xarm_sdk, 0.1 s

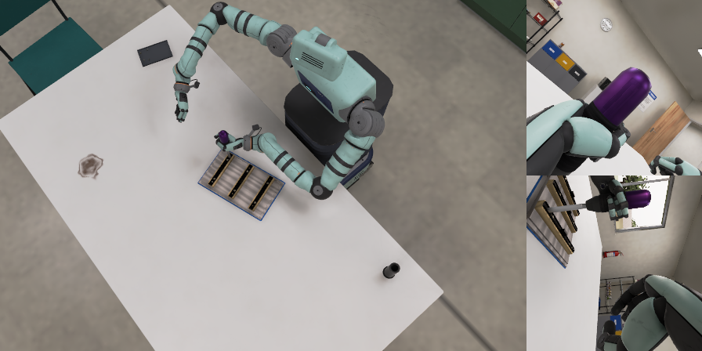R 584 -325 152, 69 8 -72, 28 89 37, 3, tips 14 28 91, 15 50 91, 5 37 62. L 515 -155 180, 25 -96 9, -96 -26 -8, 0, tips 30 -52 87, 16 -29 66, 5 -26 63. Base. Camera 830 636 1909, -19 -29 -94, -76 64 -5
right.set_servo_cartesian([584.3, -325.1, 151.7, 153.0, 35.9, 146.0])
right.set_gripper_position(34)
right.move_thumb(14.4, 27.7, 90.6)
right.move_index(15.3, 50.4, 91.3)
right.move_middle(5.4, 36.7, 62.3)
left.set_servo_cartesian([515.3, -155.3, 179.9, -43.2, -82.9, 148.2])
left.set_gripper_position(0)
left.move_thumb(29.9, -51.7, 87.4)
left.move_index(16.2, -28.9, 66.2)
left.move_middle(4.9, -25.8, 63.5)
base.move(0.0, 0.0, 0.0)

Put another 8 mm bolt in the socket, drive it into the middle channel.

right.set_servo_cartesian([584.8, -325.4, 151.2, 153.1, 35.8, 146.0])
right.set_gripper_position(32)
right.move_thumb(14.4, 27.6, 90.6)
right.move_index(15.1, 50.0, 91.3)
right.move_middle(5.4, 36.8, 62.1)
left.set_servo_cartesian([516.0, -155.0, 176.3, -38.7, -82.4, 143.9])
left.move_thumb(28.1, -63.2, 80.1)
left.move_index(16.4, -36.9, 42.3)
left.move_middle(4.5, -38.8, 45.5)
base.move(0.0, -0.2, 0.0)
